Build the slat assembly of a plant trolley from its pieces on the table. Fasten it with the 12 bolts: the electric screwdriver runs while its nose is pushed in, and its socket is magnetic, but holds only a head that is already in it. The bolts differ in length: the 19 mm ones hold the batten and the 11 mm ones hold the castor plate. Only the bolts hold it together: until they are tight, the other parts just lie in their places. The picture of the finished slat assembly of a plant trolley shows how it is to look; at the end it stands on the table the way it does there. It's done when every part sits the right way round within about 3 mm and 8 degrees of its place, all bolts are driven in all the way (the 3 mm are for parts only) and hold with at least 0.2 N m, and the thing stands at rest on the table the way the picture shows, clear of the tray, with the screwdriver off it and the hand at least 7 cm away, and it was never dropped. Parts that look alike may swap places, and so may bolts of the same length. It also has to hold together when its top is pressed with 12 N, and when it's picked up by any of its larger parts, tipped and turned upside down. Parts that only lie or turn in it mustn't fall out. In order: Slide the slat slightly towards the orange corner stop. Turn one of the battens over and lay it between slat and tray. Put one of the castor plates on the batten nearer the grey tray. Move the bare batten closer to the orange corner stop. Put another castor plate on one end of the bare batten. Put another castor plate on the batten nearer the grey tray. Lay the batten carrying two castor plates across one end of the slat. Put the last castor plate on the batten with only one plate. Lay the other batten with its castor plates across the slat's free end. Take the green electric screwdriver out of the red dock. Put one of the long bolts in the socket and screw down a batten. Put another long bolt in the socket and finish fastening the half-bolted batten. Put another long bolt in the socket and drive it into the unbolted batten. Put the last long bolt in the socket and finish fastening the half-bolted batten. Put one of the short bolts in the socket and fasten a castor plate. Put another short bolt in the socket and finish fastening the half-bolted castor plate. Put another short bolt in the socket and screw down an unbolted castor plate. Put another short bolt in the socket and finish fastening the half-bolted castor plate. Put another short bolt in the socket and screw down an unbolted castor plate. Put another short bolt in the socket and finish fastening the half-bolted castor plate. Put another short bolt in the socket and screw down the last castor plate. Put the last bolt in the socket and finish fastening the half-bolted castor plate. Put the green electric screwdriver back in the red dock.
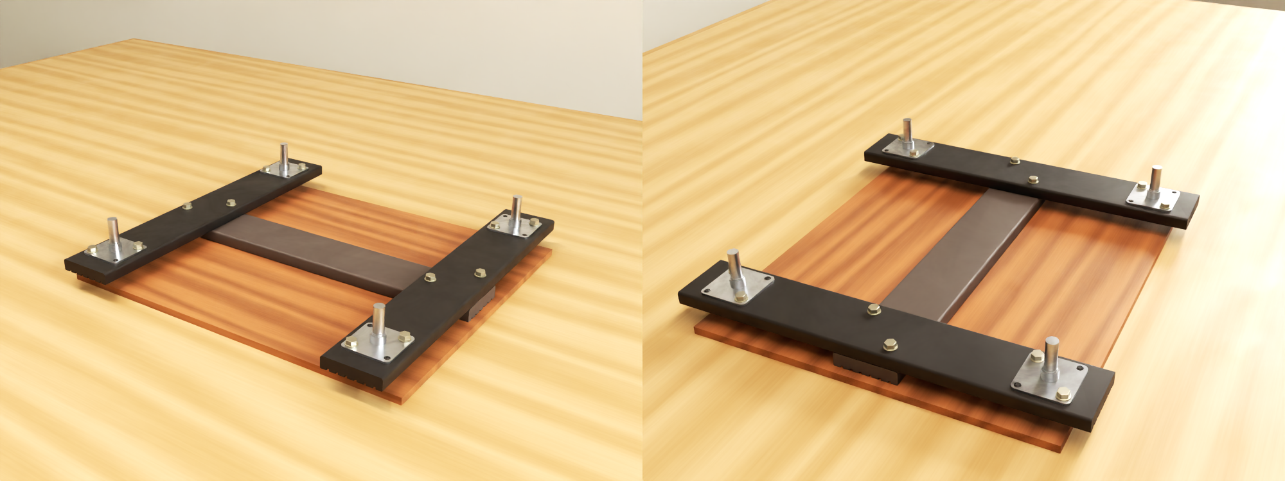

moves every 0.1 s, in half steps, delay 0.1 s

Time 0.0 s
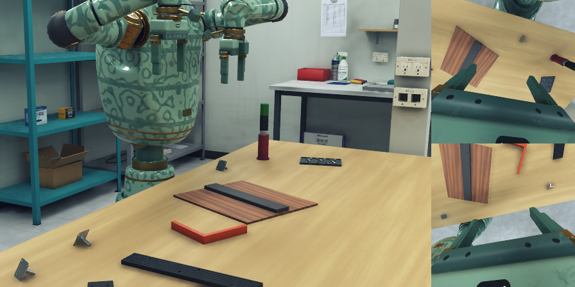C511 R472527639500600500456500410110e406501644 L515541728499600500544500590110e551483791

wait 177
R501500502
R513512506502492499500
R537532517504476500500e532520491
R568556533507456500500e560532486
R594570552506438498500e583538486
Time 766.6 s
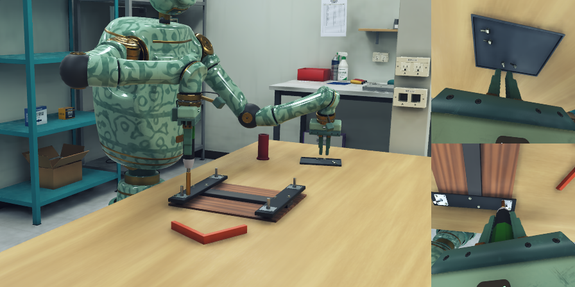C511 R484583656499600500489500401030e414526639 L603614802505597523403499523012e533580811

hold
hold
hold
R498496501
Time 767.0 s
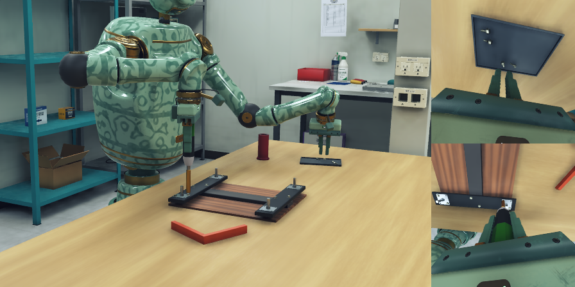C511 R484581656500600500489500401030e413526639 L603614802505597522403499523012e533580811

hold
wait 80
L500498500500500500504
L500498500499508503500
L497498499498516504497
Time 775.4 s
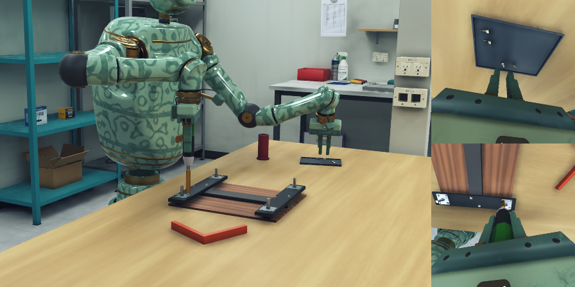C511 R484581656500600500489500401030e413526639 L603614802505597522403499523016e533580811

L496496498497532507500
L495494496497550511500
L497492495495566515500
L497492495495578518500e509498525
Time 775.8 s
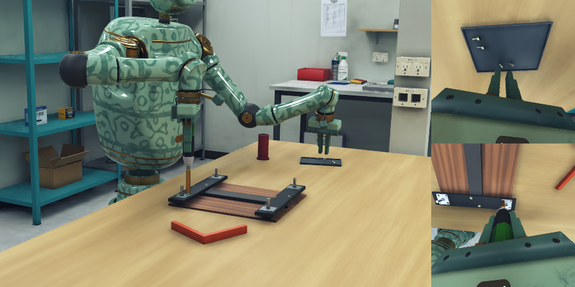C511 R484581656500600500489500401030e413526639 L602613801504598519413494549013e533580812

L495490496493584516500
L495492496493584516500
L494492494492584514500
L494490494494584513500e507494526
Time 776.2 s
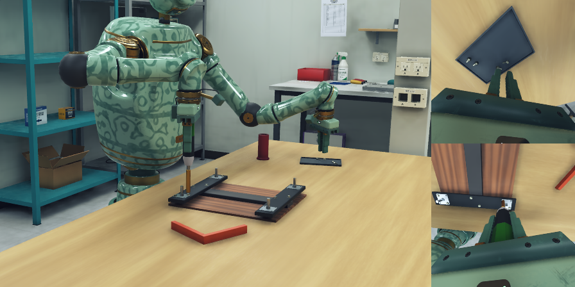C511 R484581656500600500489500401030e413526639 L601611800503599513457490590013e535580817

L494490494493586511500
L496490493492586510500e510492534
L495492492491586508500e517484553
L493492493491584508500e522474569
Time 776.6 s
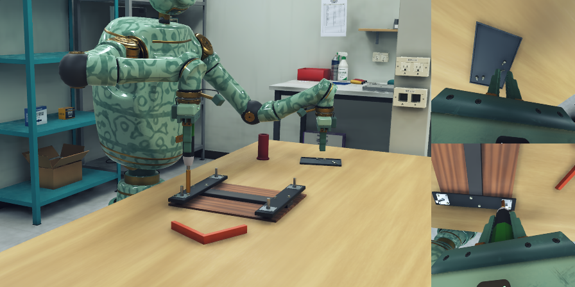C511 R484581656500600500489500401030e413526639 L600610799502600507511493599013e536579822

L493498497492574505500e520472565
L496504498493564504500
L498512497495548503500
L498518497494530502500
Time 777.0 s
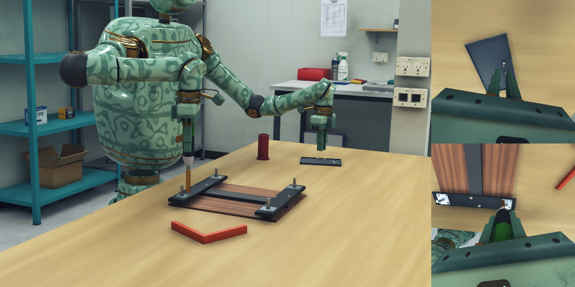C511 R484581656500600500489500401030e413526639 L599609798500600501561499579013e540574834

L498518501497514499500
L498514501
L498508501500500500500
L498504501
